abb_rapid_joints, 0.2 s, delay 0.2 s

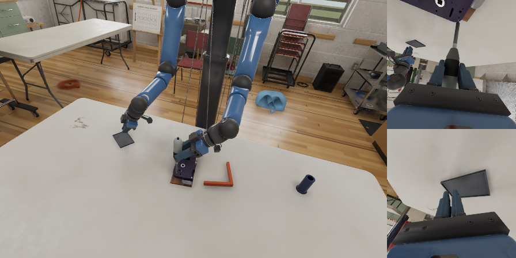R joints 0 15 74 -30 -90 52, 519 -325 50, -3 -50 -86, 77 54 -34, 9. L joints -1 30 61 50 -75 -76, 672 40 167, 26 -74 -62, 94 34 -1, 34. Torso joints 727. Base. Camera 1161 206 724, -75 -18 -64, -30 95 8
T_ROB_R: MoveAbsJ [-0.3,14.7,73.7,-30.1,-90.4,51.9], vmax, fine, tool0;
T_ROB_R: g_MoveTo 9.2;
T_ROB_L: MoveAbsJ [-1.2,30.4,60.9,49.6,-74.7,-75.7], vmax, fine, tool0;
T_ROB_L: g_MoveTo 34.1;
Set_torso [726.6];
Set_base [0.0,0.0,0.0];

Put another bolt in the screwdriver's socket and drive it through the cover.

T_ROB_R: MoveAbsJ [3.2,16.7,71.9,-26.8,-90.1,65.3], vmax, fine, tool0;
T_ROB_R: g_MoveTo 9.6;
T_ROB_L: MoveAbsJ [-1.1,30.3,61.1,49.7,-74.8,-75.6], vmax, fine, tool0;
T_ROB_L: g_MoveTo 24.2;
